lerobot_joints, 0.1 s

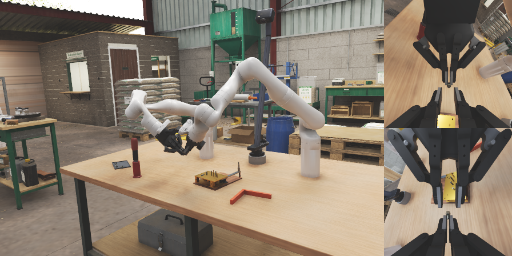R joints -36 75 -82 84 29 79 42, 471 -173 918, -41 57 -71, 86 0 -50, 3. L joints 35 52 22 75 -69 82 -94, 482 -119 933, -36 -69 -63, -87 -1 50, 23. Camera 1568 829 1297, -75 -63 -18, -64 77 -5
{"right_j1.pos": -35.9, "right_j2.pos": 74.8, "right_j3.pos": -82.0, "right_j4.pos": 83.7, "right_j5.pos": 28.7, "right_j6.pos": 78.6, "right_j7.pos": 41.7, "right_grip.pos": 4, "left_j1.pos": 35.2, "left_j2.pos": 52.0, "left_j3.pos": 22.0, "left_j4.pos": 75.3, "left_j5.pos": -68.7, "left_j6.pos": 81.5, "left_j7.pos": -93.5, "left_grip.pos": 27}

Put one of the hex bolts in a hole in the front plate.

{"right_j1.pos": -35.9, "right_j2.pos": 74.8, "right_j3.pos": -82.0, "right_j4.pos": 83.7, "right_j5.pos": 28.7, "right_j6.pos": 78.6, "right_j7.pos": 41.7, "right_grip.pos": 3, "left_j1.pos": 36.0, "left_j2.pos": 52.0, "left_j3.pos": 21.4, "left_j4.pos": 77.4, "left_j5.pos": -70.0, "left_j6.pos": 79.3, "left_j7.pos": -92.0, "left_grip.pos": 21}
